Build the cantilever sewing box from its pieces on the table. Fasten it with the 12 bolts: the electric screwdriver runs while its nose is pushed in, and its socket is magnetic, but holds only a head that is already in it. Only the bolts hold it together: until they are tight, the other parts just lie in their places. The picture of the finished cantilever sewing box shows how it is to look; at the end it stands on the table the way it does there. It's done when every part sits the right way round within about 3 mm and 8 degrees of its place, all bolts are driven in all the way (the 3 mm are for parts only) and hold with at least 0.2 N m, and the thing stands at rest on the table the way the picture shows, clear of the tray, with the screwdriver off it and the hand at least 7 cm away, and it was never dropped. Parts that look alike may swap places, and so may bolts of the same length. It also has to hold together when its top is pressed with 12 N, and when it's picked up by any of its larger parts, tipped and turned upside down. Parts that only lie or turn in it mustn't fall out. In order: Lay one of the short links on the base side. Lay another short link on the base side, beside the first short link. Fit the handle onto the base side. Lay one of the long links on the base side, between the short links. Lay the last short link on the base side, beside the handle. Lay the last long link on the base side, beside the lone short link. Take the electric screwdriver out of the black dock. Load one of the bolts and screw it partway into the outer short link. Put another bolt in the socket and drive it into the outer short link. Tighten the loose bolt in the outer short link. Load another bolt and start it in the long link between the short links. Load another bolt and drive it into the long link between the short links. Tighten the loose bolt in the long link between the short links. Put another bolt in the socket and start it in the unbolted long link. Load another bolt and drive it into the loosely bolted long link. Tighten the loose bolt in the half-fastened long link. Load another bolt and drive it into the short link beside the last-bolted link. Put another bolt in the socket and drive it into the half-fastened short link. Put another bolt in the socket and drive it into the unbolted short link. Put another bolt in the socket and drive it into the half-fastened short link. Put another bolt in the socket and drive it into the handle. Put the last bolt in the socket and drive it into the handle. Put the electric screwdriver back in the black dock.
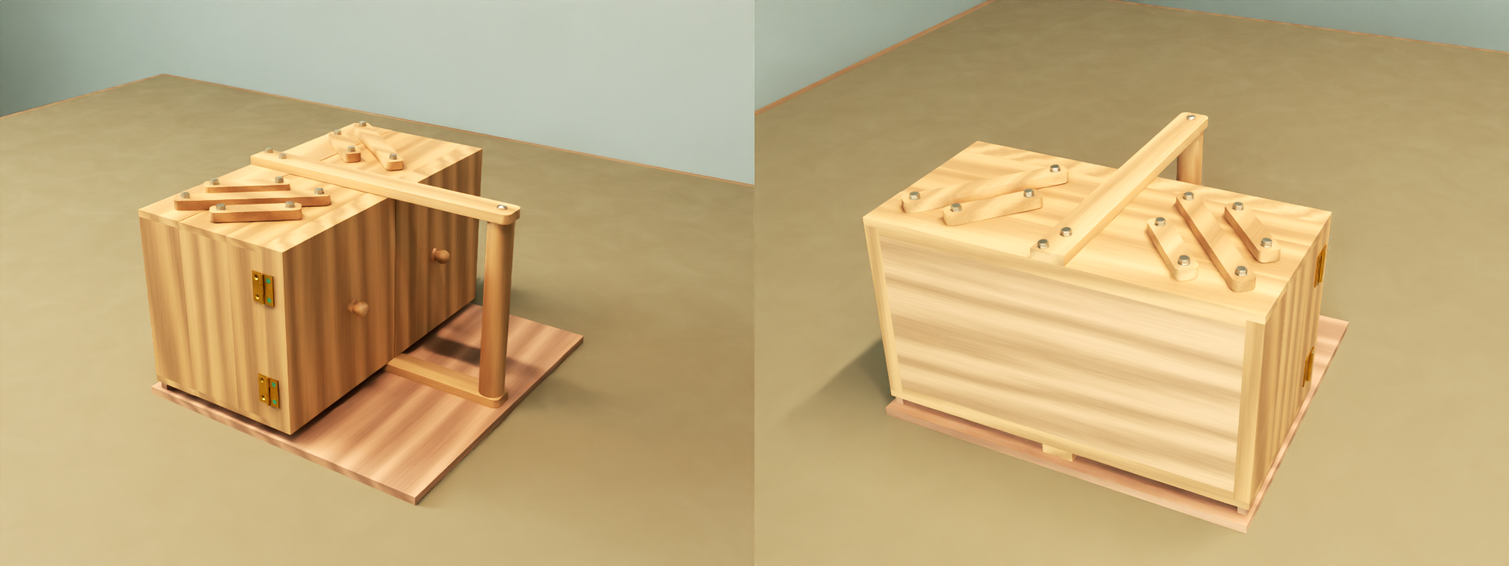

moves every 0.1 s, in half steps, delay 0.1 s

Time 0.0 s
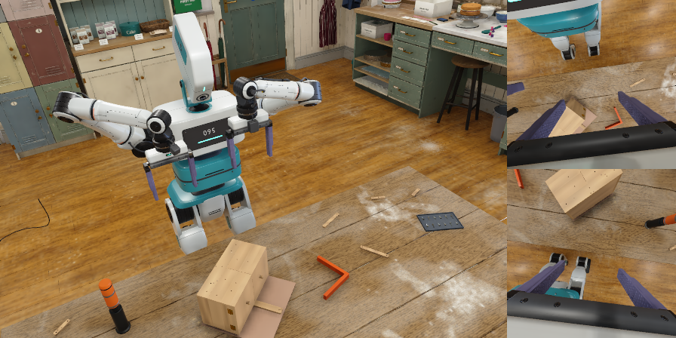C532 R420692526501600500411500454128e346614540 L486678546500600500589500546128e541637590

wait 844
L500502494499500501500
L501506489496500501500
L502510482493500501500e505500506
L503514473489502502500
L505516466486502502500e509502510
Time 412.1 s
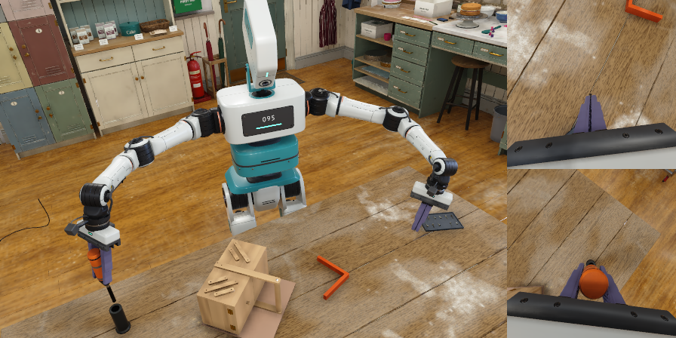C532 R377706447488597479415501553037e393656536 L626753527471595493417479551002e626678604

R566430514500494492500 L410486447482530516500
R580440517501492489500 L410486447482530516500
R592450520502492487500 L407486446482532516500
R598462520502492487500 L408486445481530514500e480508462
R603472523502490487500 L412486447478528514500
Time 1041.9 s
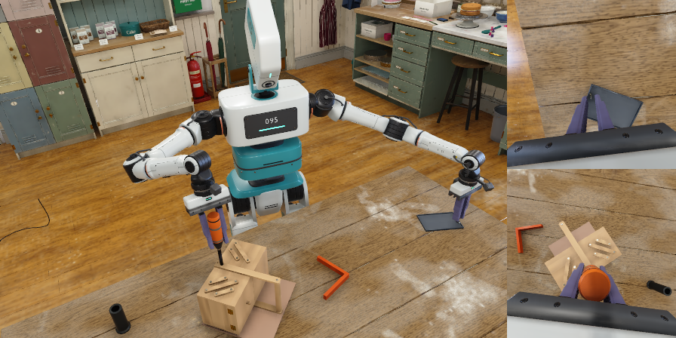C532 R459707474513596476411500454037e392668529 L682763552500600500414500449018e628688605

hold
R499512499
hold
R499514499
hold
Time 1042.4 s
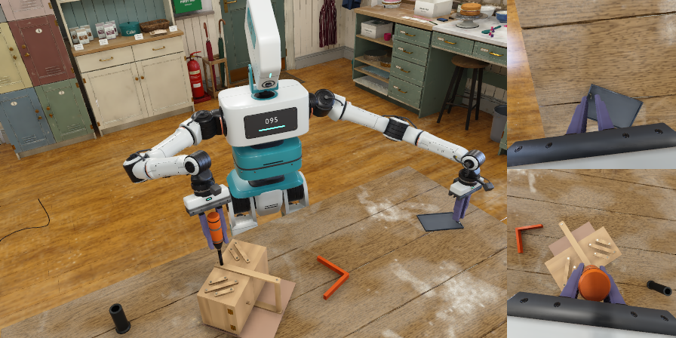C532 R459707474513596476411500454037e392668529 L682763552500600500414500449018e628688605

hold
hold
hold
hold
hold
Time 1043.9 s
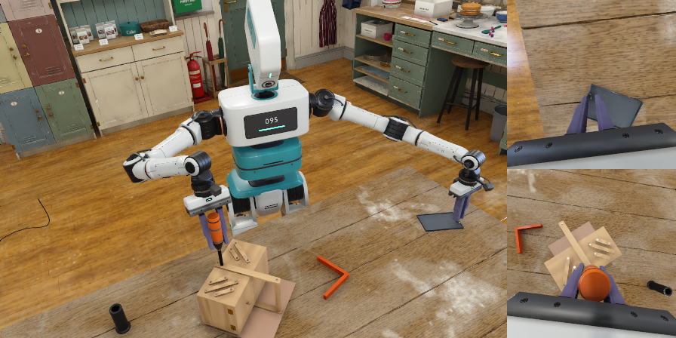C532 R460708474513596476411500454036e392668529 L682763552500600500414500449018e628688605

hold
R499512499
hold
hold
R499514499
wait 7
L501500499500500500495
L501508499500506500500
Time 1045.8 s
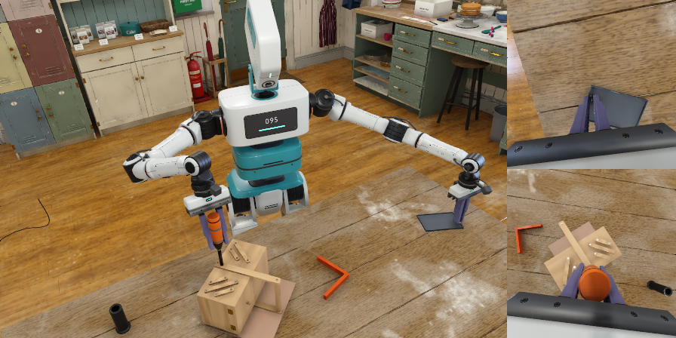C532 R459708474513596475411500454036e392668529 L683767552500600500410500456011e627689602

L501506499500500500500
L500502500
hold
hold
hold
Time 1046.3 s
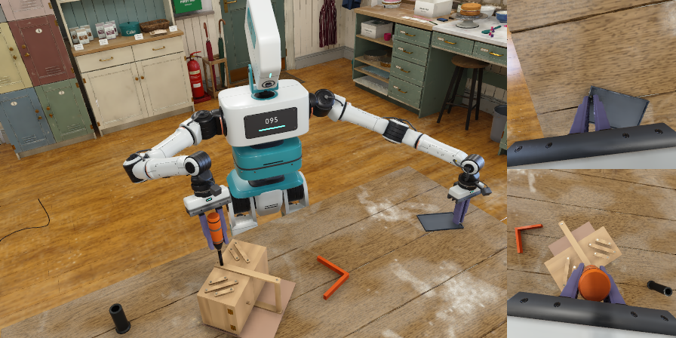C532 R459708474513596475411500454036e392668529 L683768552500600500410500456011e627689602

hold
hold
hold
hold
L500502500500500500497
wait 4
L500502497500500500497
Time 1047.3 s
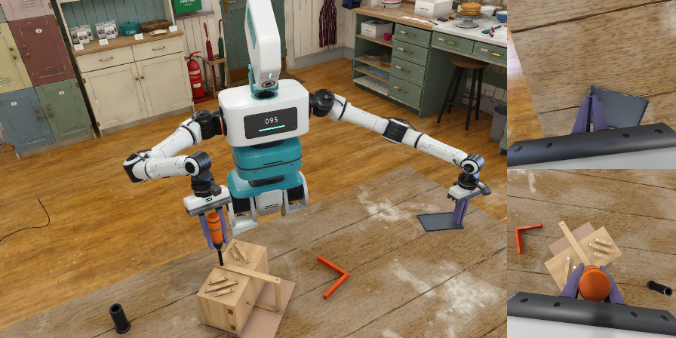C532 R459708474513596475411500454036e392668529 L683768552500600499410500456007e627689603

hold
hold
L499502499500500500506
hold
hold
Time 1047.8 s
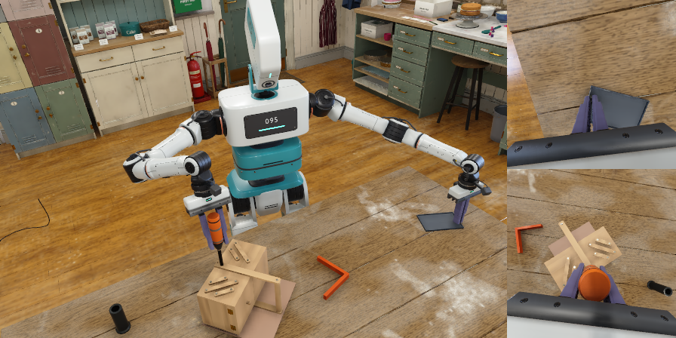C532 R459708474513596475411500454036e392668529 L683768552500600499410500456006e627689603

hold
hold
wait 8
L496500498
L487494498
L483494499
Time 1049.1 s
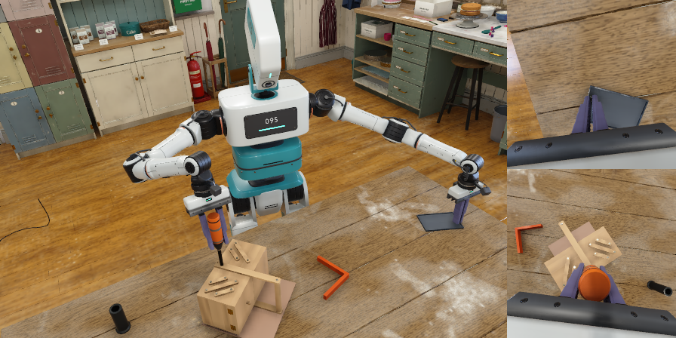C532 R459708474513596476411500455036e392668529 L681767552500600499410500456006e628689605

L485502498
L490506498500500500515
L496504498500500500505
hold
hold
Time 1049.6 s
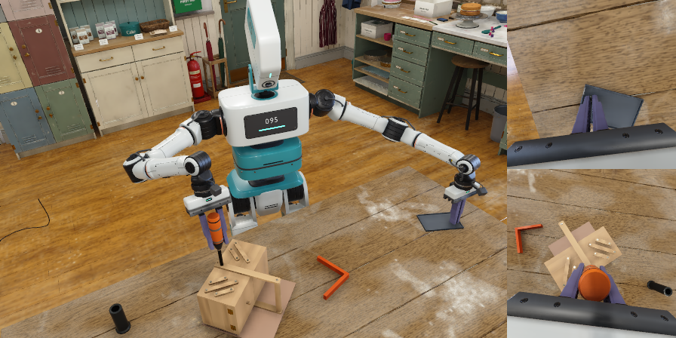C532 R459708474513596475411500455036e392668529 L679768552500600499410500456012e628690607

L500500497
hold
L500496500
L500486503
L497482505500500500506
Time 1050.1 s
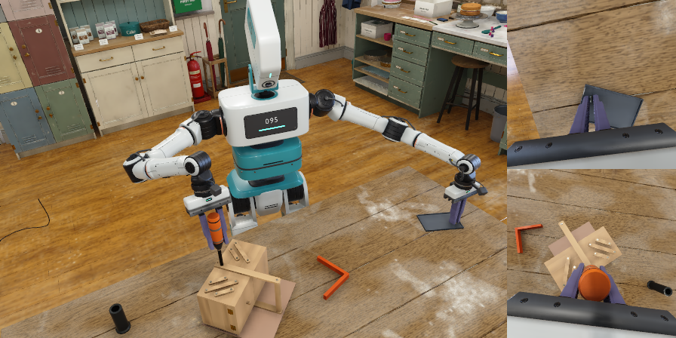C532 R459708474513596476411500455036e392668529 L679766552500600499410500456011e628690608

L494486505
hold
L499498501
hold
hold
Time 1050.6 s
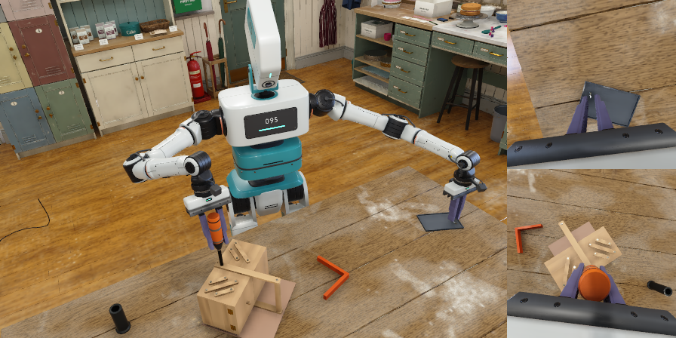C532 R459708474513596475411500455036e392668529 L678764553500600499410500456017e629689610

hold
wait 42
L501502499501502499496
L501506499501508499500
L501510499501512501500
L500512500501510501500
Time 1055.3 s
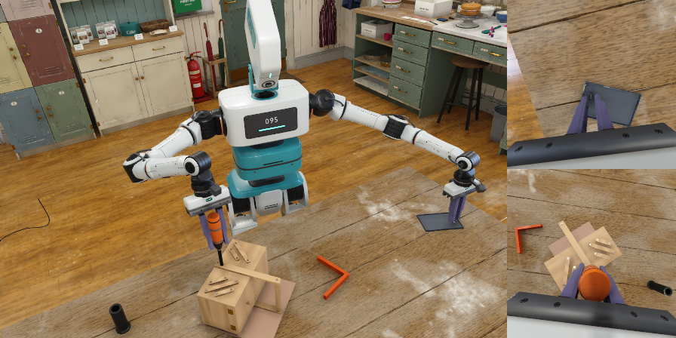C532 R459708474513596475411500455036e392668529 L679766553500600500408500461013e629689609

L500512500500508500497
L501510501500508500500
L500510500
L500508497
L501508499
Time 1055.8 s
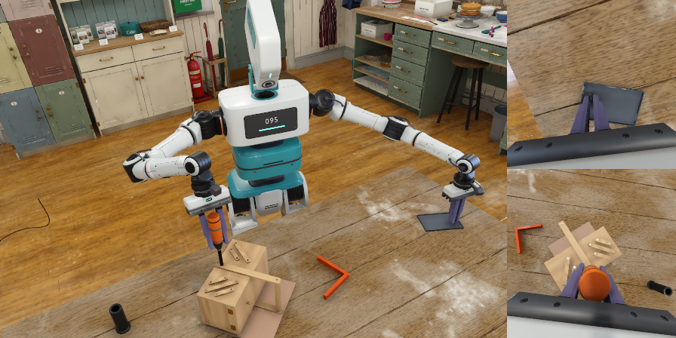C532 R459708474513596475411500455036e392668529 L679768553500600500406500466010e628690608

L500506497
L499506499
L499508499
hold
L499502499
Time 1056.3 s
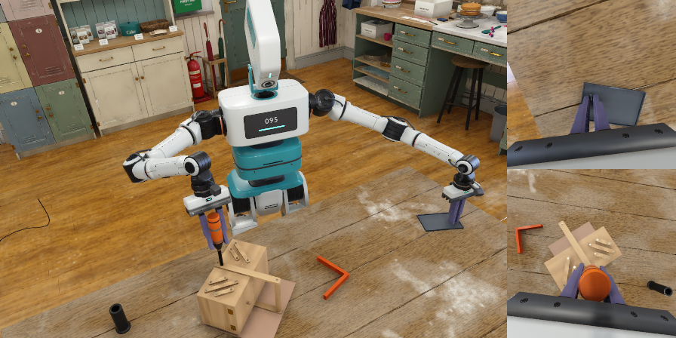C532 R459708474513596475411500454036e392668529 L679769553500600500406500466010e628690608

hold
hold
hold
hold
hold
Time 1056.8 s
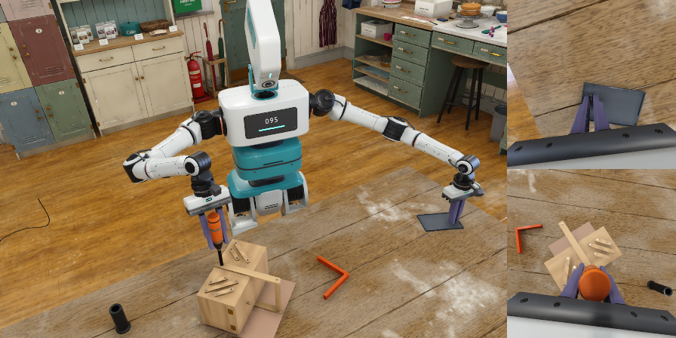C532 R459708474513596475411500455036e392668529 L679769553500600500406500466010e628690608

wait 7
L499502499500500500491
hold
hold
hold
hold
hold
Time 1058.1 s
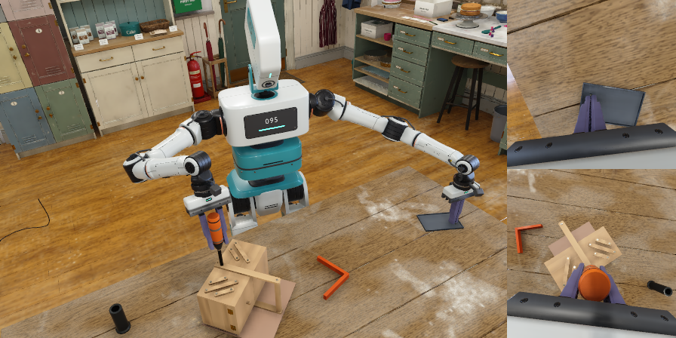C532 R459708474513596475411500455036e392668529 L679769553500600500406500466001e628690608

hold
hold
hold
hold
hold
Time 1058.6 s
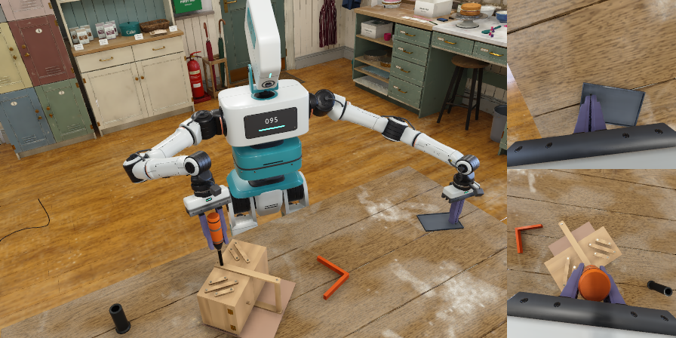C532 R459708474513596475411500455036e392668529 L679769553500600500406500466002e628690608

hold
hold
hold
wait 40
R500506500 L501488499
R500494500 L500468497500502500500
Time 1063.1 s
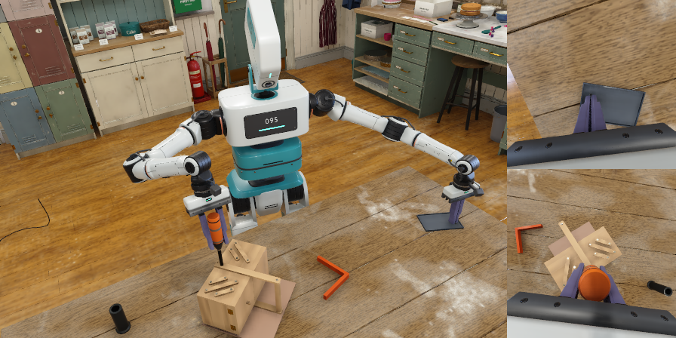C532 R459707474513596475411500455036e392668529 L679768553500600500406500466002e628690608

R500480500 L481454488497506503500
R499470499 L450454477494514505500
R510448502500500497500 L425466470491522511500
R527436506503500495500 L407480465488528513500
R552436504506500492500 L400488457486530515500
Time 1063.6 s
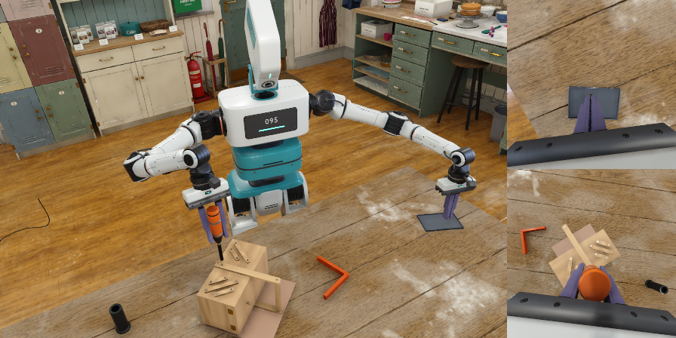C532 R462697474514596477411503455036e395665526 L664758547494600494402493481002e630687616

R578446506509500486500 L399490456484530515500
R596460508511500482500 L401490455484530515500
R604474512511500482500 L401490455482530513500
R607484512511500482500 L399488453481530512500
R607488512512500481500 L401484455482530510500
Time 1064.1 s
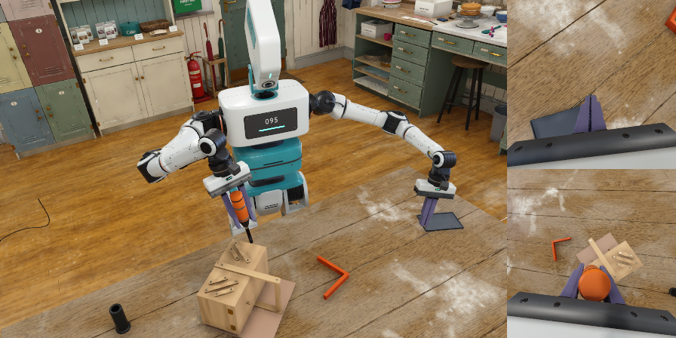C532 R488688477528595488413520456036e412662517 L636755534480596482402482512002e630689619

R607492512514500482500 L401484455481530509500e491524492
R608498511512500484500 L399482453480530510500
R608504511512500484500 L399484456478528509500
R608508511512500481500 L400484457477528507500
R606516510512500481500 L400484457477528507500
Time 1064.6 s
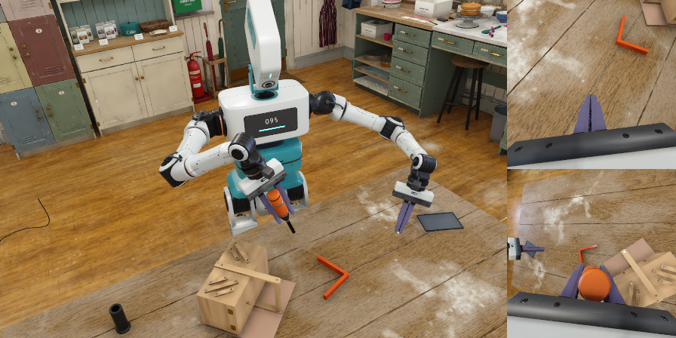C532 R518688480543590501418540460036e431663512 L608750521467590472411481542002e627695616

R601528512514500482500 L401484455477526507500
R592546510515500481500 L401486455476526506500
R576562507515500481500 L402488456474526504500
R558572508512500484500 L405486459476524503500
R546574507509500486500 L409484461477522504500
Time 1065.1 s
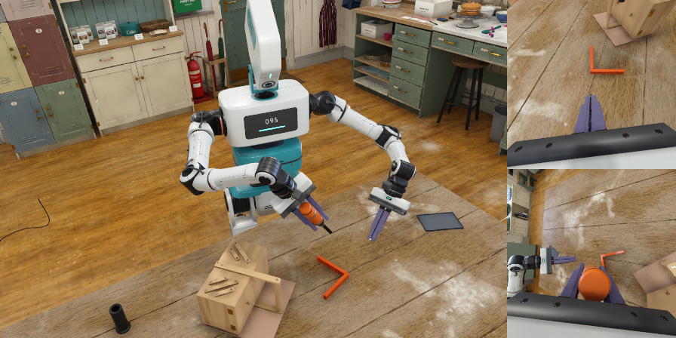C532 R541702483557581513426558467036e443674513 L581746509455581462426490566002e622703609

R539566511508500491500 L421484466479518503500
R532554515503500495500 L438488472483514502500
R525538516500500497500 L453490480487512501500
R516524512 L467494487490508501500
R508514509 L482496492
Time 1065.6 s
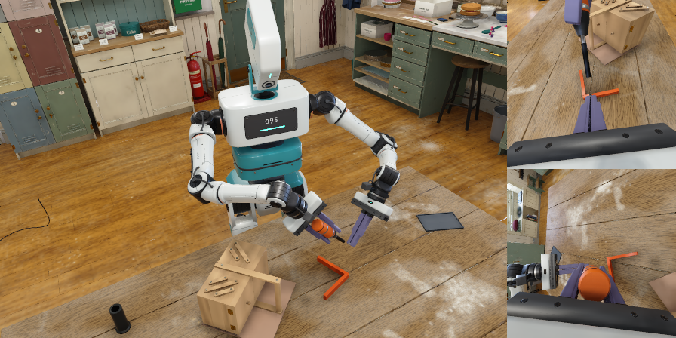C532 R549716486561577516429563469036e447682515 L565743502449574457435500576002e617707603

hold
L499500501499500501500
hold
R500498500
hold
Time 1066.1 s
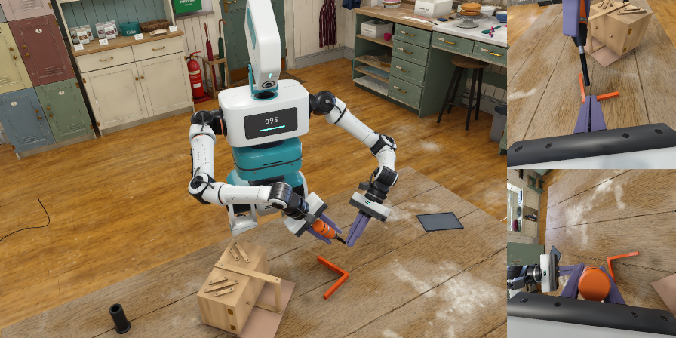C532 R550717487561577516429563469036e447683515 L564743502448573456436500577002e617708604

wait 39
L499494496
L498486491
L494484490
L491486492
L490488495
